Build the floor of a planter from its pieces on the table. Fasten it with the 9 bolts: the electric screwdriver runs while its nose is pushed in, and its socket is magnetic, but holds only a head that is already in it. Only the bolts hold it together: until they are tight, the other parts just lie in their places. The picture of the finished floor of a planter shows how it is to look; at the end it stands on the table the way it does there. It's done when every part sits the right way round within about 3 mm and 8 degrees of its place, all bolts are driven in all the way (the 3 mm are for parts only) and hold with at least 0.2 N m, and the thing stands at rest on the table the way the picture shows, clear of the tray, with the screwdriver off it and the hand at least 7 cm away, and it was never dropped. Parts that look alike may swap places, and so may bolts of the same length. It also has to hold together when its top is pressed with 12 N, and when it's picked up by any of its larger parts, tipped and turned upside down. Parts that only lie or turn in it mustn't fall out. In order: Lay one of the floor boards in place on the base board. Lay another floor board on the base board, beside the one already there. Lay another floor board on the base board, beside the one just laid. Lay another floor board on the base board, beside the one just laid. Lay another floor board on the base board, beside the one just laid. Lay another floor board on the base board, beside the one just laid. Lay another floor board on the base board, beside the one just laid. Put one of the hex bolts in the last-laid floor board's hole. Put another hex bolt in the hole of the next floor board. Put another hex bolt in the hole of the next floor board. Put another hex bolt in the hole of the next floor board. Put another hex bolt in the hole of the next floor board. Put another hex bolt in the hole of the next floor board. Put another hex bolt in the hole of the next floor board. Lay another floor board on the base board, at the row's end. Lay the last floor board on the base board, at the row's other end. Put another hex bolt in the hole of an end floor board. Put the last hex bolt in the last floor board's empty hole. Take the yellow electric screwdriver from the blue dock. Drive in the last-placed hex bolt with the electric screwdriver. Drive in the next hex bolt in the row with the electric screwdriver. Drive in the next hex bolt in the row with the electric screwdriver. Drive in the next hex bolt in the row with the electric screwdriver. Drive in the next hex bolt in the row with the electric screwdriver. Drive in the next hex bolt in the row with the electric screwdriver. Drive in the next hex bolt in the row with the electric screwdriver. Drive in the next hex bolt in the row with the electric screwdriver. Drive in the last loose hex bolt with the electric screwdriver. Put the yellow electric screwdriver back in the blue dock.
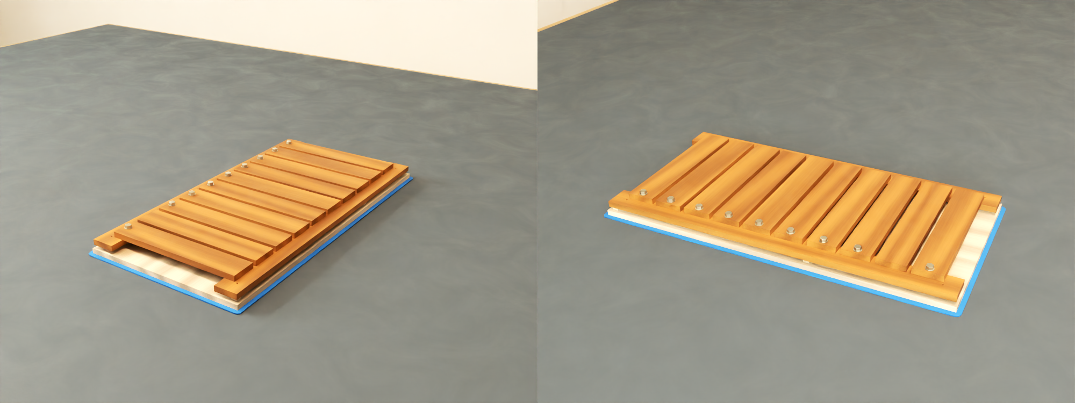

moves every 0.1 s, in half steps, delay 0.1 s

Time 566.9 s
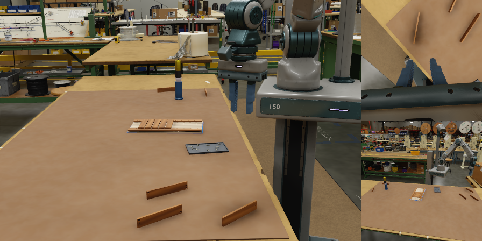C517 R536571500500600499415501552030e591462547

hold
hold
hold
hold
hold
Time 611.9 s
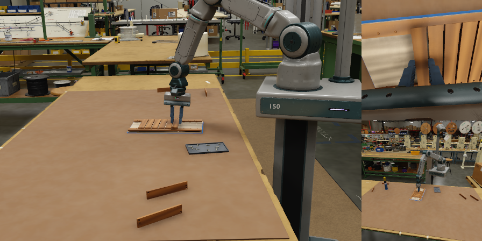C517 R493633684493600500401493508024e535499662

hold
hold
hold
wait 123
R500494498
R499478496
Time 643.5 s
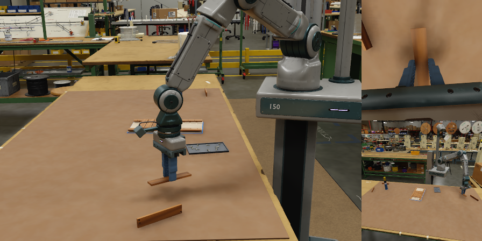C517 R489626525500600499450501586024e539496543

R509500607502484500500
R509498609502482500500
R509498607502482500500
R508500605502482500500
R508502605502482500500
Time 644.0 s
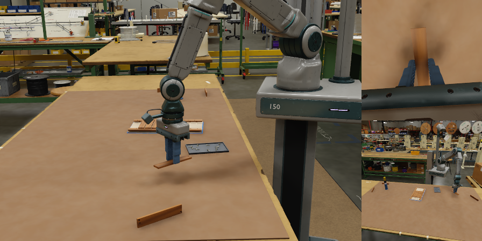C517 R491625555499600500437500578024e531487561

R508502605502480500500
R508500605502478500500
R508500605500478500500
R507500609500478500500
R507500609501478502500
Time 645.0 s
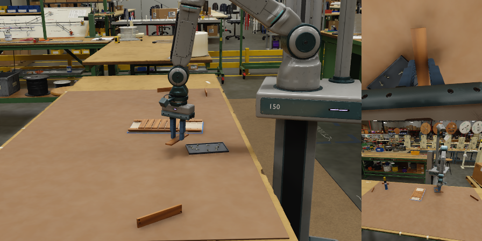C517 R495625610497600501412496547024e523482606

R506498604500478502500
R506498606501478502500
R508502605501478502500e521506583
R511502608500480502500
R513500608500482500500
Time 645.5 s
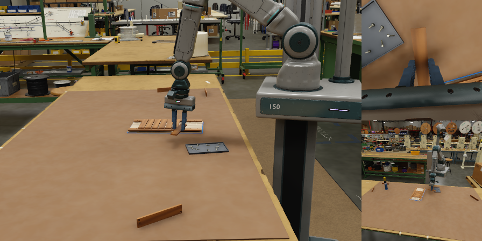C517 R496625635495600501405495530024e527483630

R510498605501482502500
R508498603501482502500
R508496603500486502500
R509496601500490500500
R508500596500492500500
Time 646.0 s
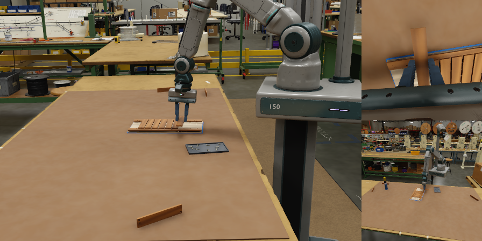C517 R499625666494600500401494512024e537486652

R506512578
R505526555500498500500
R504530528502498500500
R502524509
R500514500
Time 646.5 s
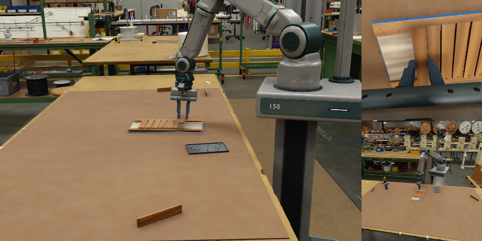C517 R500629683494600500400494508024e542493664

R500508498
R499504498
hold
hold
hold
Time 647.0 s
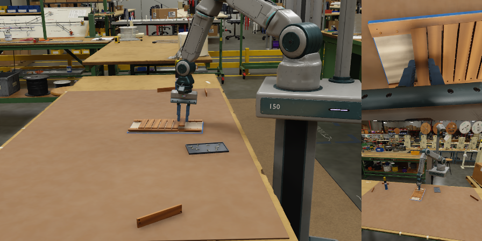C517 R500631683494600501400494508024e541494664

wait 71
R502502500
R502506500
R500512498
R499512498
R500508500
R500504500
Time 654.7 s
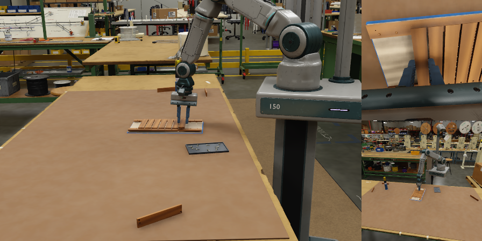C517 R500633683494600501400494508024e540496665

R500502500
hold
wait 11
R500500500498500500514
R500500500498500500506
hold
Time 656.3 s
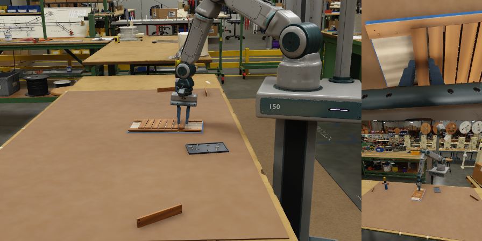C517 R500633683494600500400494507035e540497665

hold
hold
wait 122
R500490498
R499472496
R497458479500502500500
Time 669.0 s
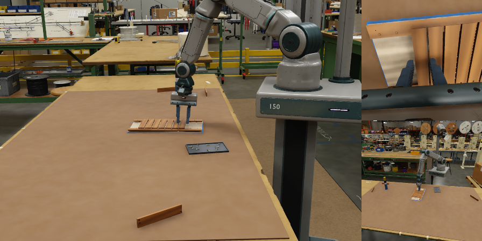C517 R500632683494600500400494508030e541496665

R496458450500504500500
R492470422500508500485
R487484407500510500500
R488496396500510498500
R491502393500512498500
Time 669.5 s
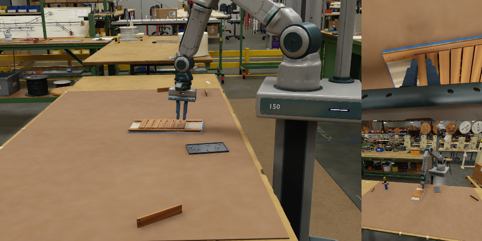C517 R498624668493600500401493513015e538487654

R493504389500512498500
R493502389500514500500
R493500391498514500500
R491500393499514498500
R489498392500516498500
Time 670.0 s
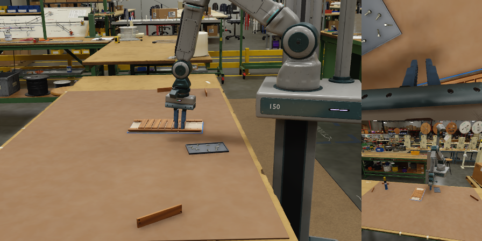C517 R496625637494600501403494525015e528483632

R489500390500516498500
R489500390499516498500
R491500393498518500500
R490500395500518500500e495500400
R491500393500518498500
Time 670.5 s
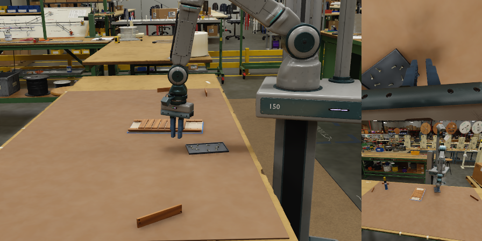C517 R494625611496600501408496539015e523482608

R489500392499518498500
R491498393498518500500
R494498396498518500500
R492500395500518500500
R490502395500518498500
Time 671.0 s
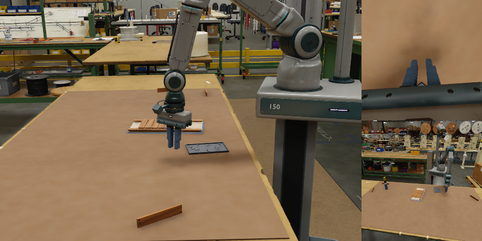C517 R491625580497600501417497555015e524483583

R486502394499518498500
R486500394498516500500
R489500399498516500500
R492500395498516500500e529522423
R492500395498518500500
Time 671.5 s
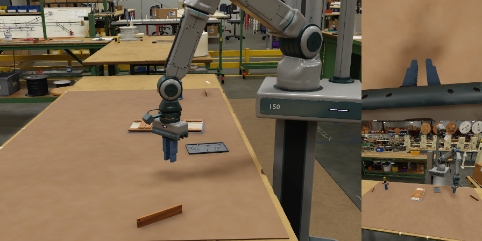C517 R489625555499600500425499566015e530488563

R493500393500516500500
R490498395500516500500
R488500394498514500500
R490500395498514500500
R491500393498514500500
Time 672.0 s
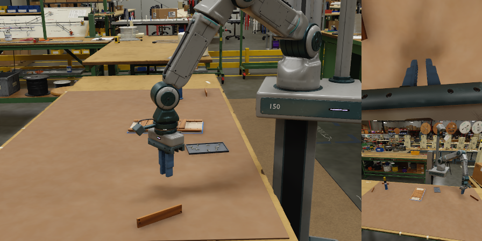C517 R486625525499600500437500577015e537496544

R489500390498512500500
R488500394500510500500
R491500401500506500500
R494500412500504500500
R495500427
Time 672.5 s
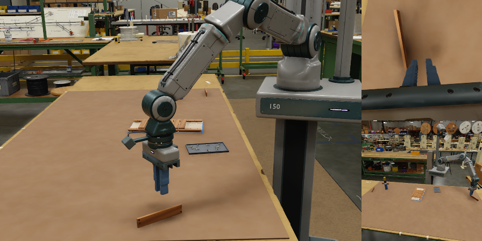C517 R484625497500600500444500583015e543509532

R494500447498502501500
R495502468
R498502483
hold
hold
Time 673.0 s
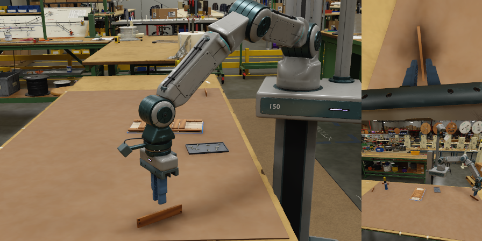C517 R483625487500600499445501583015e543517529

hold
hold
R498500500
hold
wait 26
R500508500
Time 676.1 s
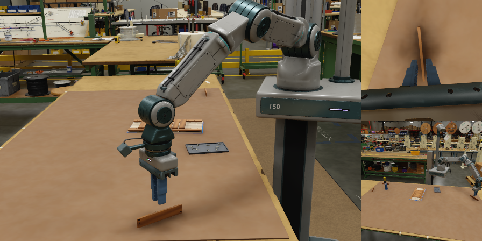C517 R483625487500600499445501583015e543517529

R502522500
R502536500
R500540500
R500536500
R500524500
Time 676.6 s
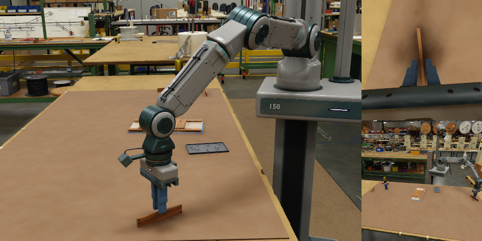C517 R483631487500600499445501583015e542522529

R500512498
R503504497
R505502495
R506502493
R506500491
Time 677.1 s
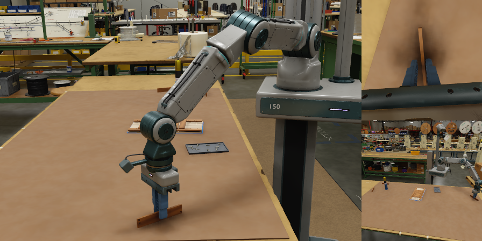C517 R484635486500600499445501583015e542524528

R506500491
R504500493500500498504
R503500495
R500502498500500500507
hold
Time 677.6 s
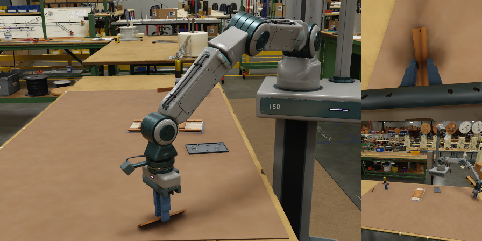C517 R485635484500600499445501583027e543526528

R500502498500500500509
R502504499
R502506499500500500507
R500506498
R500506500
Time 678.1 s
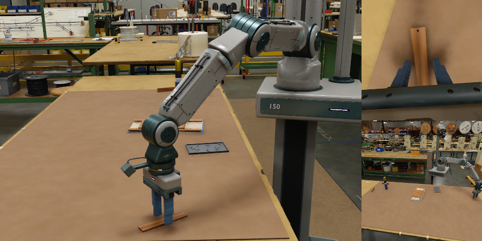C517 R485636484500600499445501583042e543526527

R500506502
hold
R500504500
hold
hold
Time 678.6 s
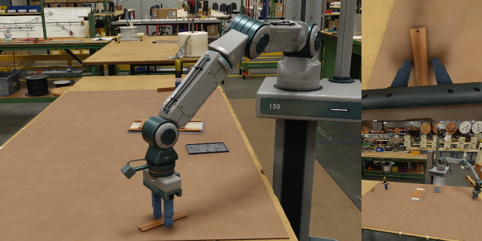C517 R485637484500600499445501583042e543527527

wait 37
R500500500500500500489
hold
R500500500500500500491
hold
R500500500500500500495
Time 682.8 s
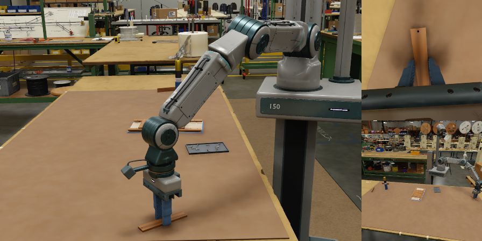C517 R485638484500600499445501583026e543528527

hold
hold
hold
R500500500500500500496
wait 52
R500490500
R500472500
R498452510500502500500
R489436528500506500500
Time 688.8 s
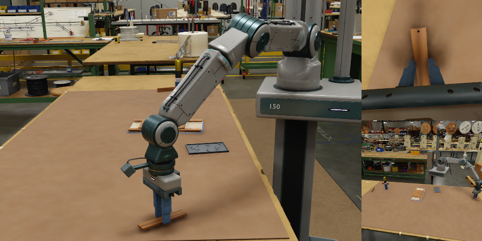C517 R485635484500600499445501583024e543526527

R481446555500512500500
R475470580500516500500
R473492596500520498500
R473496603500524498500e480464532
R475498603500526500500
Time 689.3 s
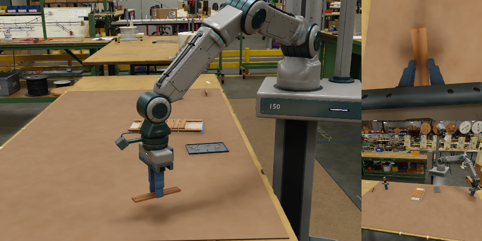C517 R480625500500600498455501589024e540511533

R480500602500528500500
R482500603500530500500
R481500604500532500500
R483498605498534500500
R487500606498534500500
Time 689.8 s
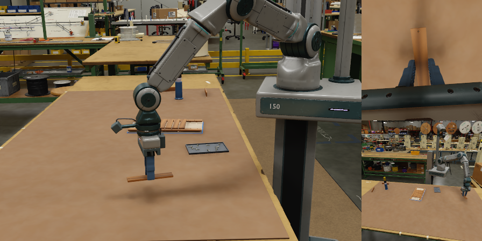C517 R474625527500600498480502598024e534503543

R489500604500536500500
R494500603500538500500
R496500602500540500500
R498502604498540500500
R500502605498542500500e479490546
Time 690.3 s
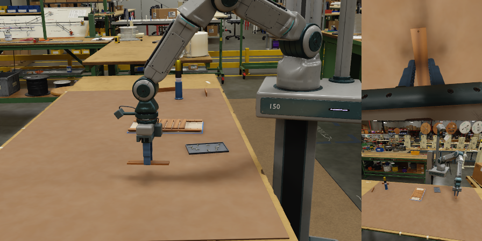C517 R472625554499600497513503599024e528498555

R500500605500542500500
R504498604500542500500
R508500603498542500500
R512500606498544500500
R514498606500544502500
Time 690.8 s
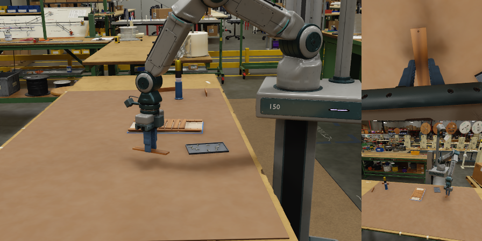C517 R472625582498600496550504587024e522495569

R516496605500542502500
R519498603500542500500
R521500602500542500500
R523500600500542502500
R528498599500540502500
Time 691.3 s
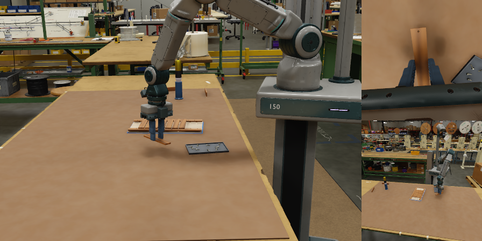C517 R476625610496600497579505561024e518493584

R530498600500540502500e493498556
R534500599500538500500
R536500599500536500500
R537498601500534500500
R542498600500534502500
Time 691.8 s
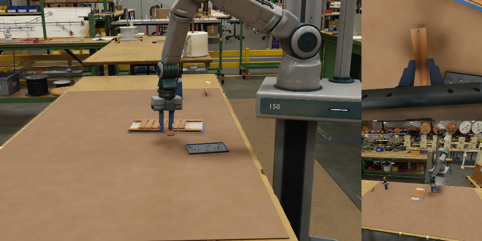C517 R483625633494600498594507532024e516492600

R543498597500532502500
R544498593500530502500
R546498593500524500500
R548500594500520500500
R548500592500514500500
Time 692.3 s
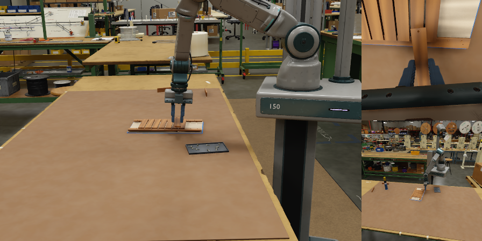C517 R495624662492600500600508502024e518492618

R549500586500510500500
R543510568500508500500
R532526547
R516532527502502500500
R505526512
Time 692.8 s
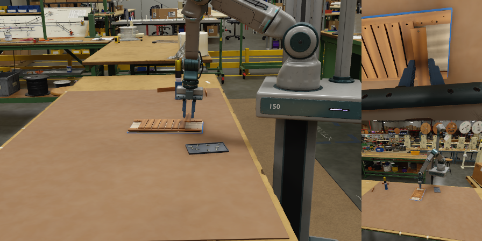C517 R506627681492600500599508493024e520495633

R501514502
R498508500
hold
hold
hold
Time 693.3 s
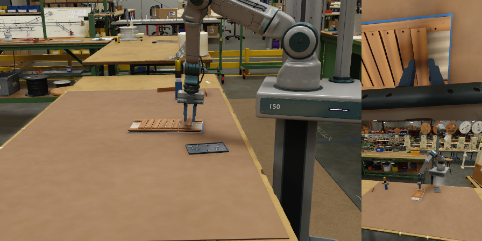C517 R507631683492600501599508492024e520498636

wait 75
R500504498
R500510498
R500512498
R500510500
hold
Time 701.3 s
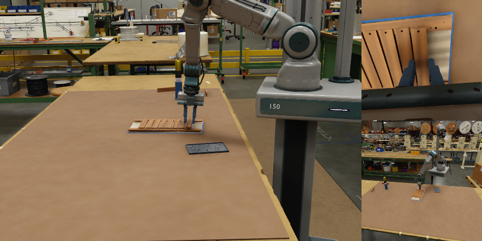C517 R507633682492600501599508492024e519499637

R501502502
R501500502500500498500
hold
hold
hold
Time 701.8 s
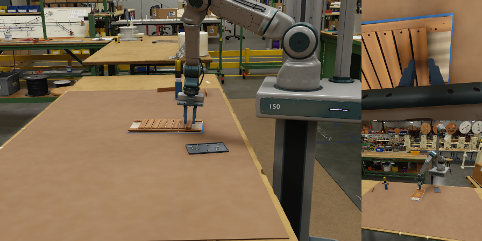C517 R507633683493600501599507492024e519500637

hold
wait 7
R500500500500500500515
R500500500500500500506
hold
hold
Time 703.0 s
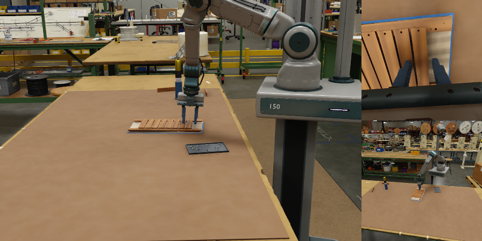C517 R507633683493600501599507492030e519500637

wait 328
R500492498
R500478498498500500500
R505470481492496500500
R511476447480490497500
R518486418470486495500e501488486
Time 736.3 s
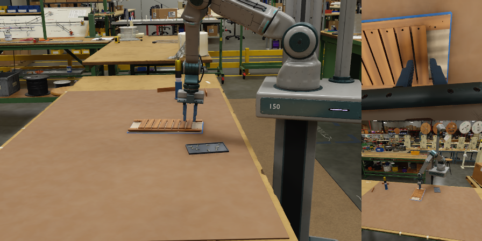C517 R507630682493600500599507493030e520497635

R522494400463482493500
R523496394461480493500
R521496394459480492500
R519496394459480492500
R522496392459480490500
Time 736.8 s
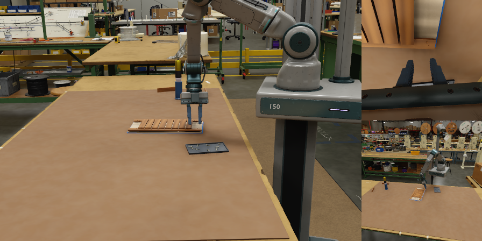C517 R513627657501594467600502508030e520495633

R524496393459480490500
R524496393459480490500
R523494396461480491500
R520494398461480491500
R520492400464482489500
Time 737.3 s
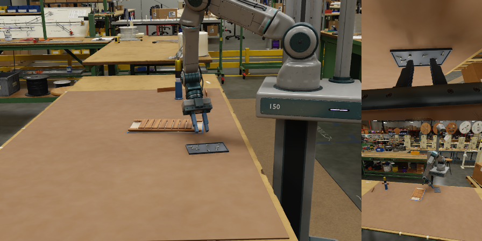C517 R518627631516579440597499524030e517500632

R520494408465482490500
R516502426473484494500
R509520453482490496500
R504530476490496498500
R502524492
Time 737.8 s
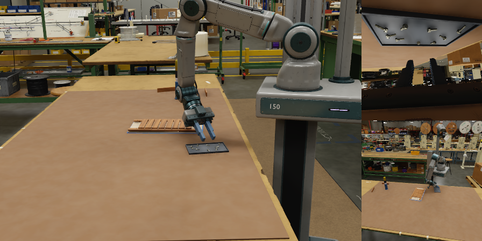C517 R523627608533556424592501540030e512510629

R502514499
R500508500
hold
hold
hold
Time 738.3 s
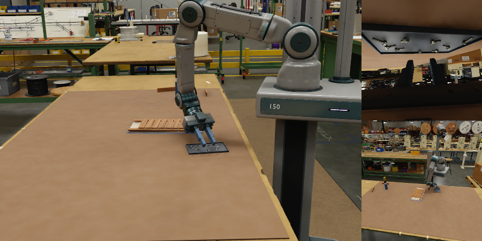C517 R523631607533555423592501540030e511514630

hold
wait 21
R500500500500500500481
R498506500500496500500
R498514501500492500500
R498518501
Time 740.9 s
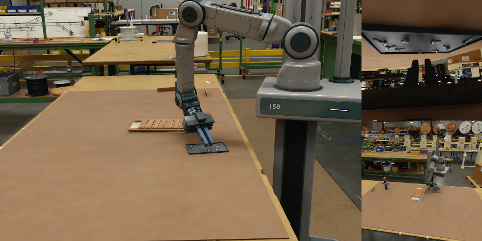C517 R523631607534555423591501541011e511514630

R498516501500496500500
R500514500
R500510498
R500506500
hold
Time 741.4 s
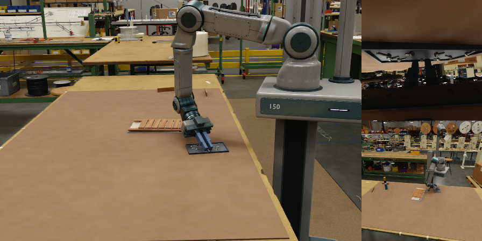C517 R523635607537555425590501544011e510518629

R500504500
hold
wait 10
R500504500502500500489
hold
hold
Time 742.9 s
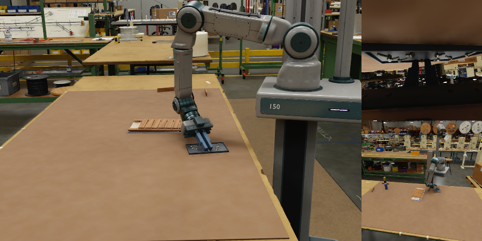C517 R523635607537554424590501544011e510519629

hold
hold
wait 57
R500502500
R500488500
R501468502
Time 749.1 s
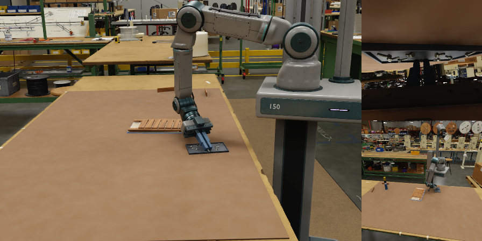C517 R523635607537555425590501544006e510519629

R498448516509498498500
R496440534520494494500
R494460567539490493500
R493486597555488493500
R491500615565486495500
